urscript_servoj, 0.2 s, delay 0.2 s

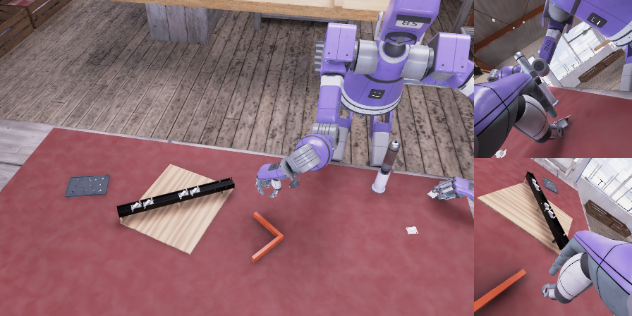R joints 81 -2 15 74 -55 -113 69, 577 -361 95, 0 0 -100, -25 -97 0, 9, tips 15 30 124, 15 63 125, 6 44 74, -10 40 66. L joints 79 63 -72 76 152 -85 -114, 401 233 26, -15 -60 -79, 20 76 -62, 6, tips 15 -32 125, 15 -63 126, 7 -44 74, -10 -40 66. Torso joints 348. Base. Camera 1421 -286 1082, -70 -15 -70, -20 98 -1
servoj([1.4086, -0.0285, 0.2539, 1.2879, -0.9574, -1.9728, 1.2128]) # right
rq_move(231) # right
set_thumb([0.015, 0.030, 0.124]) # right
set_index([0.015, 0.063, 0.125]) # right
set_middle([0.006, 0.044, 0.074]) # right
set_ring([-0.010, 0.040, 0.066]) # right
servoj([1.3728, 1.0935, -1.2572, 1.3284, 2.6508, -1.4793, -1.9966]) # left
rq_move(238) # left
set_thumb([0.015, -0.032, 0.125]) # left
set_index([0.015, -0.063, 0.126]) # left
set_middle([0.007, -0.044, 0.074]) # left
set_ring([-0.010, -0.040, 0.066]) # left
set_torso([0.348])
set_base([0.000, 0.000, 0.0000])

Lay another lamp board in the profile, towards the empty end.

rq_move(232) # right
set_index([0.015, 0.063, 0.126]) # right
set_middle([0.006, 0.043, 0.074]) # right
set_ring([-0.010, 0.040, 0.065]) # right
rq_move(255) # left
set_thumb([0.015, -0.041, 0.125]) # left
set_index([0.016, -0.053, 0.126]) # left
set_middle([0.007, -0.044, 0.075]) # left
